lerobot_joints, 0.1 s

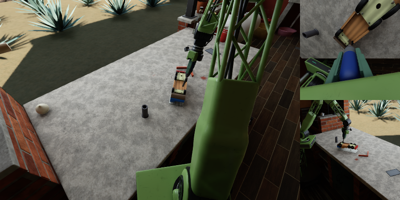R joints 18 31 110 10 55 -63, 691 -165 212, -22 22 -95, 58 -75 -31, 32. Torso joints 580. Base. Head -8 48. Camera 18 183 740, 66 -9 -74, -14 -99 0
{"j1.pos": 17.8, "j2.pos": 30.6, "j3.pos": 110.5, "j4.pos": 10.0, "j5.pos": 55.1, "j6.pos": -62.6, "grip.pos": 31, "t1.pos": 580.0, "forward.pos": 0.0, "left.pos": 0.0, "turn_left.pos": 0.0, "pan.pos": -7.9, "tilt.pos": 48.0}

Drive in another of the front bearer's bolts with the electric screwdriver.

{"j1.pos": 15.9, "j2.pos": 30.0, "j3.pos": 109.0, "j4.pos": 5.5, "j5.pos": 50.2, "j6.pos": -57.5, "grip.pos": 0, "t1.pos": 580.1, "forward.pos": 0.0, "left.pos": -0.1, "turn_left.pos": 0.0, "pan.pos": -7.8, "tilt.pos": 48.0}
